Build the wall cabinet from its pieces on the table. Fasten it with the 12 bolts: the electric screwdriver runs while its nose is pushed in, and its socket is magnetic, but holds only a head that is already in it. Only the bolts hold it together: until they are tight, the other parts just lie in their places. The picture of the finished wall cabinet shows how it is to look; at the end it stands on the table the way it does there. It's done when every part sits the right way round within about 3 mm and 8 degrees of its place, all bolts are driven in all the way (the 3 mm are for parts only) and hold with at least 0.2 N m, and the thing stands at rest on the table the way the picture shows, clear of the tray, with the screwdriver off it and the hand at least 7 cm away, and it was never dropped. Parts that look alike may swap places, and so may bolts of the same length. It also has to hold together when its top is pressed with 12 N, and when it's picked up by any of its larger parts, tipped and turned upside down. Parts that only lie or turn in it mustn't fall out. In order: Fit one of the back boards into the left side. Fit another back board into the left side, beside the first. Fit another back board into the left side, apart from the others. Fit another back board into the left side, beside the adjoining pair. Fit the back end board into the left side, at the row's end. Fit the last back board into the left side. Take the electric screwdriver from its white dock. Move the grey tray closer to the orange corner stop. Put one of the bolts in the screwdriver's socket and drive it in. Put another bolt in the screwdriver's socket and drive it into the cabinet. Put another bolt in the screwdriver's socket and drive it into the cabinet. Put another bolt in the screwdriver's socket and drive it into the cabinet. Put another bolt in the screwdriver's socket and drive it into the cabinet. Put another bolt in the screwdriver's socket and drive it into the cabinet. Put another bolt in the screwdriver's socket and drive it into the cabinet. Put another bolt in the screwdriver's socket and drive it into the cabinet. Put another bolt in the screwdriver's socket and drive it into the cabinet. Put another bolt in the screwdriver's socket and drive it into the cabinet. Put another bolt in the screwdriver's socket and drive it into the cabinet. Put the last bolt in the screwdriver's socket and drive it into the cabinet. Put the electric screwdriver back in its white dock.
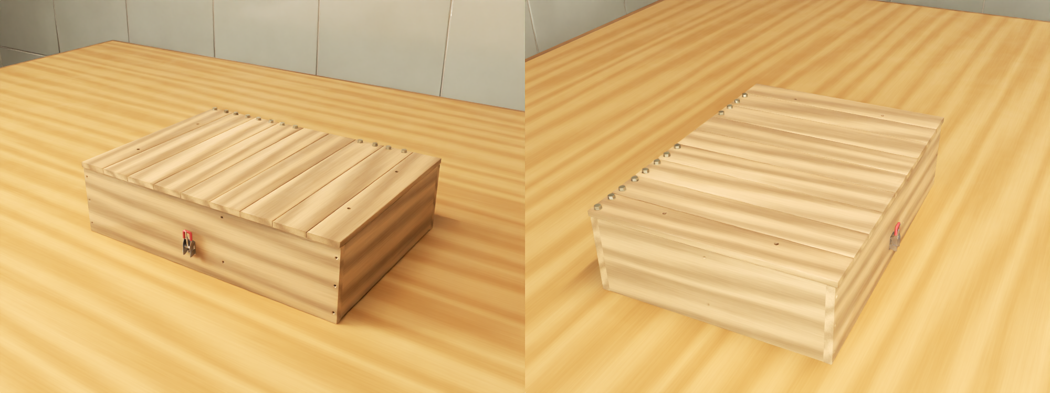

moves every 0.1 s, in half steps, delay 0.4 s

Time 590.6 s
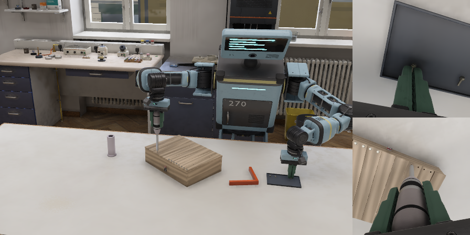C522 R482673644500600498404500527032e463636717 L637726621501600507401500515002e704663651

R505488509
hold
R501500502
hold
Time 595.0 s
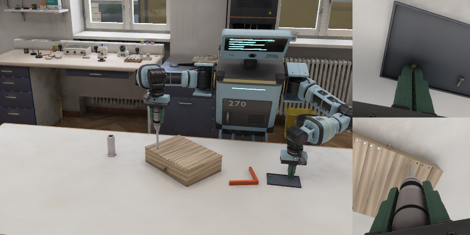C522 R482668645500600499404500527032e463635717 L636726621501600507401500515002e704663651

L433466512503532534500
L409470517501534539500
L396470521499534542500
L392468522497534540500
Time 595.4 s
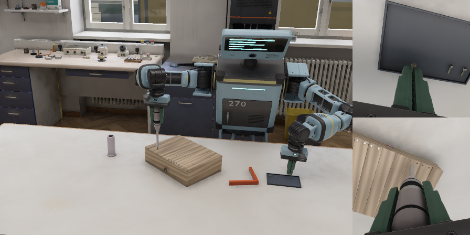C522 R482668645500600499404500527032e463635717 L634720621493599509403491522002e706661651

L392468522494534539500
L393470519492532538500e457516487
L395470517490532538500
L395470517485530537500
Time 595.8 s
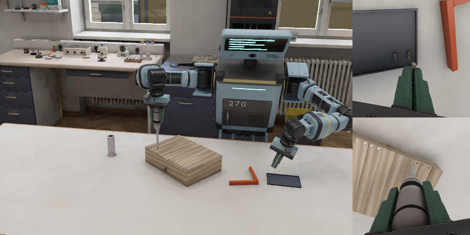C522 R482668645500600499404500527032e463635717 L614713625468594515418465546002e702664650

L393472517485528535500
L391470518482528534500
L391468518480526533500
L395470519480524533500
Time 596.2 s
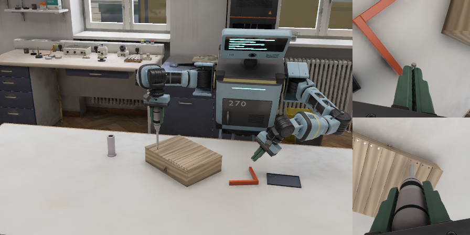C522 R482668645500600499404500527032e463635717 L590707629447583519445449566002e692668647

L397470518478524531500
L397472516475524530500
L397474518475522528500
L397474518475520528500
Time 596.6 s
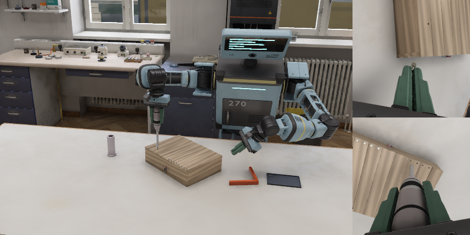C522 R482668645500600499404500527032e463635717 L567700633432570522473449582002e678673645

L395470517473520528500
L394468515472518526500
L399470516471516523500
L412478512470516521500
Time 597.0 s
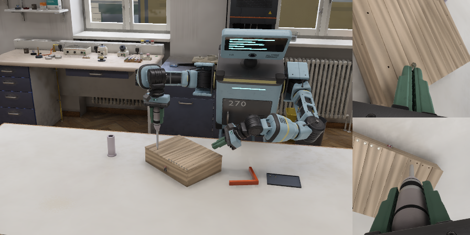C522 R482668645500600499404500527032e463635717 L544694637422558524499461592002e662676646

L430486509472514520500
L460498505477510515500
L484506502484506509500
L496508501493504504500
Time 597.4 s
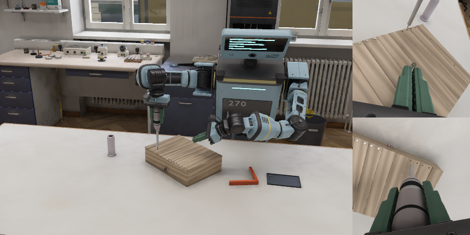C522 R482668645500600499404500527032e463635717 L522688641415547524518483597002e643676649

hold
L500504500
hold
hold
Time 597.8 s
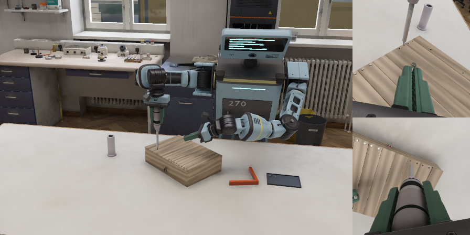C522 R482668645500600499404500527032e463635717 L514688642413543524526499597002e634676652

hold
hold
hold
hold
hold
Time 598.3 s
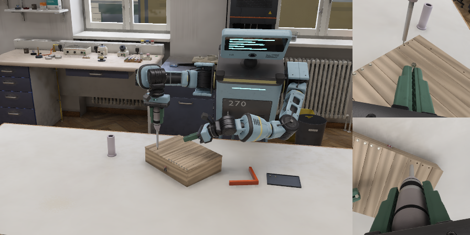C522 R482668645500600499404500527032e463635717 L514688642413543524526499596002e634677653

hold
hold
hold
hold
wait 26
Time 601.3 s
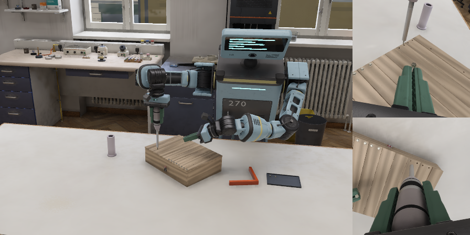C522 R482668645500600499404500527032e463635717 L514688642413543524526499596002e634677653

hold
hold
hold
hold
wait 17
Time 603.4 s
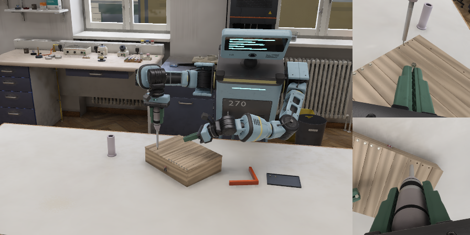C522 R482668645500600499404500527032e463635717 L514688642413543524526499596002e634677653

hold
hold
hold
hold
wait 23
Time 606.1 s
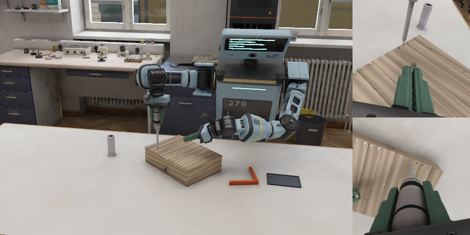C522 R482668645500600499404500527032e463635717 L514688642413543524526499596002e634677653

hold
hold
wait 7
R500500500
R501506496
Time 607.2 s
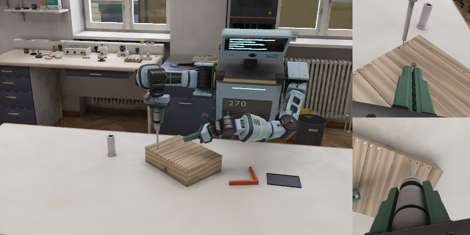C522 R482668645500600499404500527032e463635717 L514688642413543524526499596002e634677653

R500512494498500501500
R500516494
R499512496498500501500
hold
R500500500
hold
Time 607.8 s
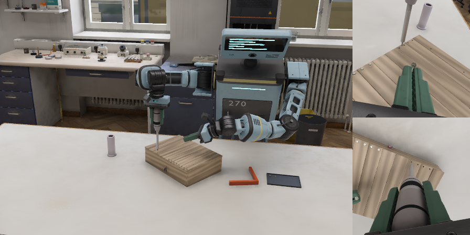C522 R482670644500600498404500527032e463635717 L514688642413543524526499596002e634677653

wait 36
R499498498
R499500498
R500502500
R500504500
R500498500
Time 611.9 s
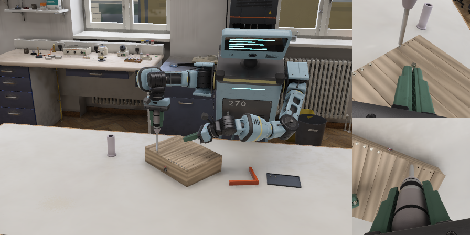C522 R482672644500600498404500527032e463636717 L514688642413543524526499596002e634677653

hold
hold
hold
hold
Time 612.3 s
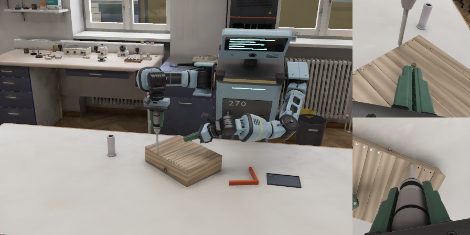C522 R482672643500600498404500527032e463636717 L514688642413543524526499596002e634677653

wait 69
R501500502
hold
R500502500
R502502499
R502502501
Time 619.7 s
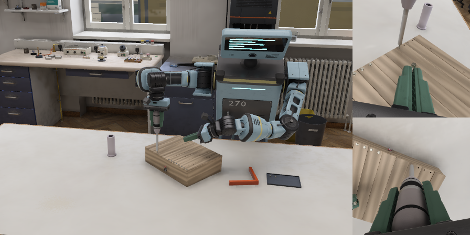C522 R482672643500600498404500527032e463636717 L514688642413543524526499596002e634677653

R501502502
R500502500
R500502500
R500502500
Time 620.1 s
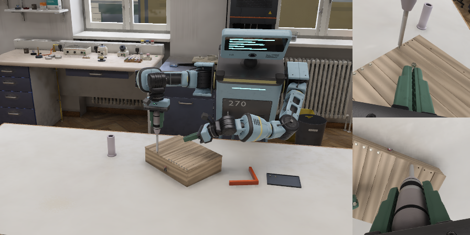C522 R482673643500600498404500527032e463636717 L514688642413543524526499596002e634677653

R501502502
R501502502
R500504500
R500504500
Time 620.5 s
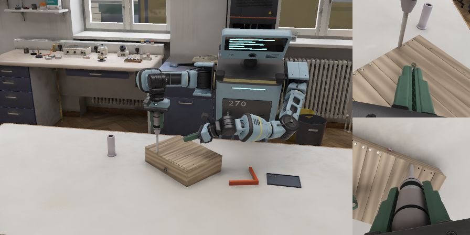C522 R482673643500600498404500527032e463637717 L514688642413543524526499596002e634677653

R500498500500500500500
hold
hold
hold
hold
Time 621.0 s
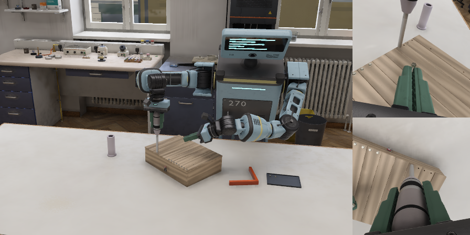C522 R482674644499600497404500527032e463637717 L514688642413543524526499596002e634677653

hold
hold
hold
hold
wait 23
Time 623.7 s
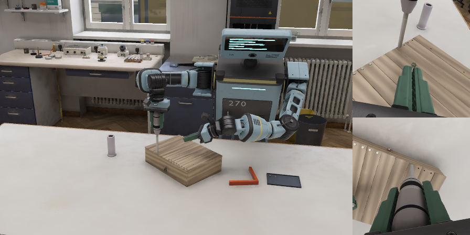C522 R482674644500600497404500527032e463637717 L514688642413543524526499596002e634677653

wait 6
R500500500
R500502500
R500506500
R500510500
R500512500
R500512500
hold
hold
hold
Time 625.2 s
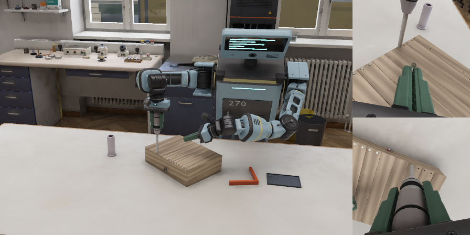C522 R482674644499600497404500527032e463637717 L514688642413543524526499596002e634677653

hold
hold
hold
hold
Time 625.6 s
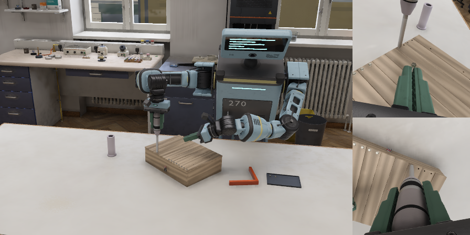C522 R482674644499600497404500527032e463637717 L514688642413543524526499596002e634677653

hold
hold
hold
hold
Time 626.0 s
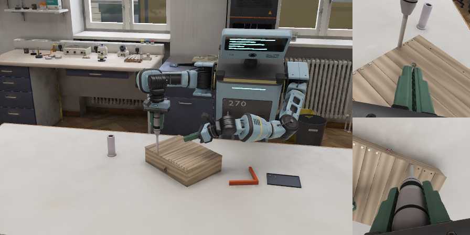C522 R482674644499600497404500527032e463637717 L514688642413543524526499596002e634677653

hold
hold
hold
hold
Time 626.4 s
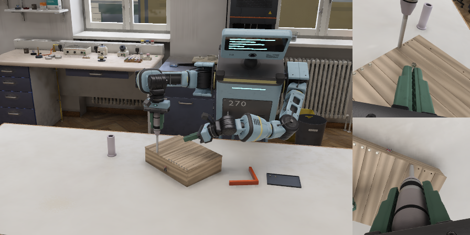C522 R482674644499600497404500527032e463637717 L514688642413543524526499596002e634677653

hold
L502504493
L510510483499500498500
R500510500 L523522464498500494500
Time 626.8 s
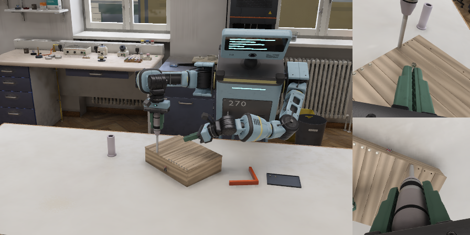C522 R482674644499600497404500527032e463637717 L514688642413543524526499596002e634677653

L536534442498500492500
R500510500 L542542434498500492500
R500510500 L538542442497500490500
L526540458497500490500
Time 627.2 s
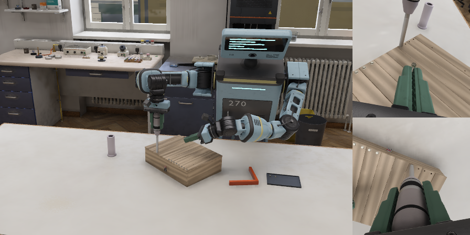C522 R482675644499600497404500527032e463637717 L515689641413543524526499596002e634677653

R500510500 L513534478498500492500
L504528491
R500512500 L499520498
L498514501
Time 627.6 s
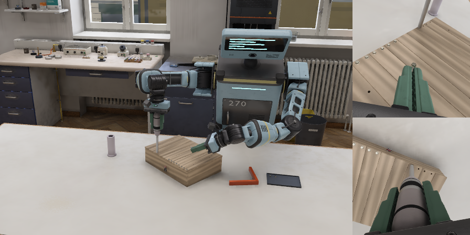C522 R482675644499600497404500527032e463637717 L523697628416549524526499596002e637677651

L498512501
L500512500
L500512500
L500514500
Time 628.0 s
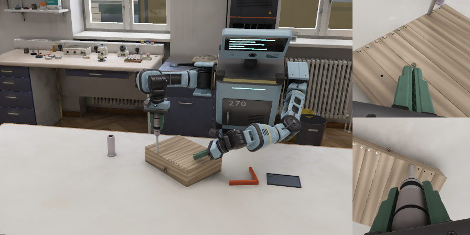C522 R482675644499600497404500527032e463638717 L525703625417551523526499596002e636677652

hold
hold
hold
hold
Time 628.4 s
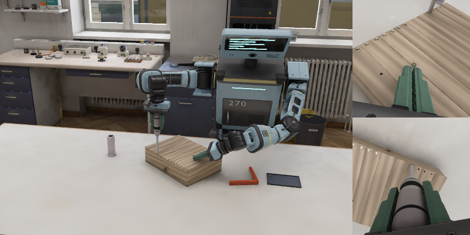C522 R482675644499600497404500527032e463638717 L525705625417551523526499596002e636678653

hold
hold
hold
hold
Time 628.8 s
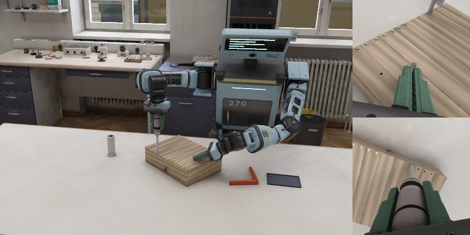C522 R482675644499600497404500527032e463638717 L525705625417550523526500596002e636679653

hold
hold
hold
hold
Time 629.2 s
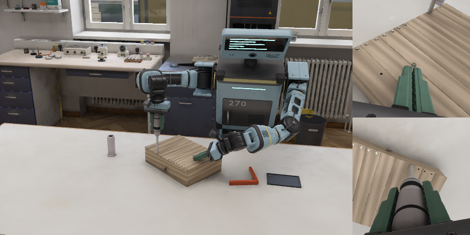C522 R482675644499600497404500527032e463638717 L525705625417550523526500596002e636679653

hold
hold
hold
hold
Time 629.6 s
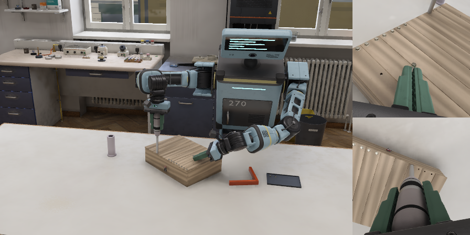C522 R482675644499600497404500526032e463638718 L525705625417550523526500596002e636679653

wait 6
R500498500
R498484501
R498480501
R500476500
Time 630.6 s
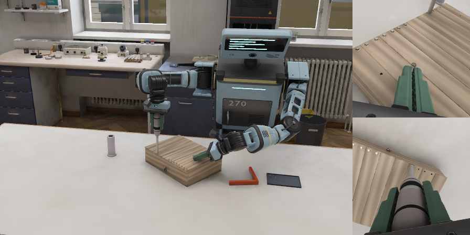C522 R482675644499600497404500527032e463638718 L525705625417550523526500596002e636679653

R503476497 L500512500
R505470496 L500508500
R523468492 L506500498501500502500
R546468485 L512490497502500508500
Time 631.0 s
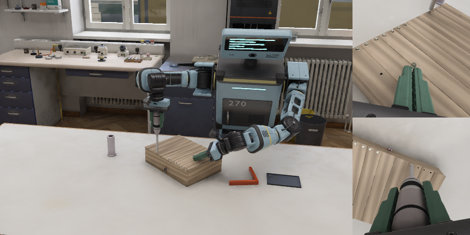C522 R482672644500600497404500527032e463637717 L525705625417550523526499596002e636679653

R575474477 L535480492504500515500
R591480475e527480449 L563474487506500521500
R598480471 L588476482507500525500
R599478468e540472441 L600476480507500527500
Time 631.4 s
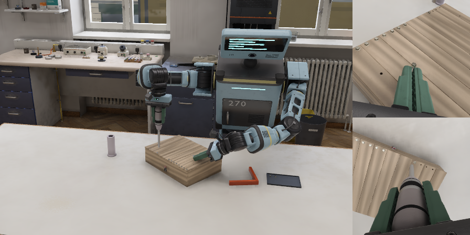C522 R485666643500600497404500527032e464635715 L525704625416549523527499596002e637679652

R600480472e545462446 L603480482507500527500e587550515
R602478472 L599476483507502527500
R601480474 L580482488506502521500
R600480472 L551484490504500513500
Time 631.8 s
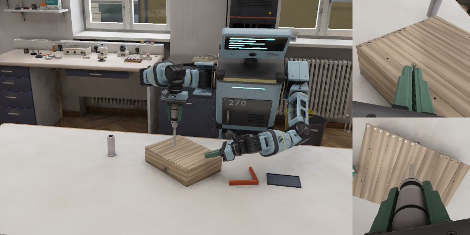C522 R505661636499600497404500527032e470631704 L540699622409535525526499597002e650685652

R600486470 L524496496
R600486470e569476448 L508498500501502502500
R600482470
R598482471
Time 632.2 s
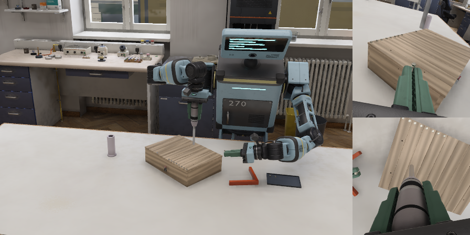C522 R527657630499600497404500527032e480625692 L559694618405517526526500597002e666694656

R586486474
R568488477
R544494486
R519502495 L498500501
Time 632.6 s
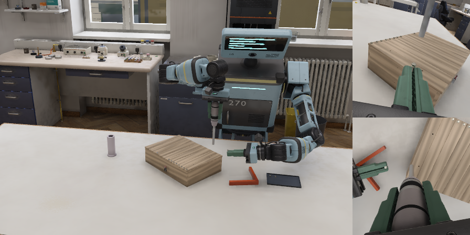C522 R548654623499600498404500527032e495620680 L561694618405516527527500596002e668694657

R504506499
hold
hold
R500500500
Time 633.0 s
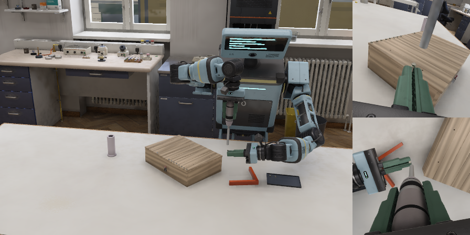C522 R561652619499600497404500527032e508618673 L561694618405516527527500596002e668694657

hold
hold
hold
hold
hold
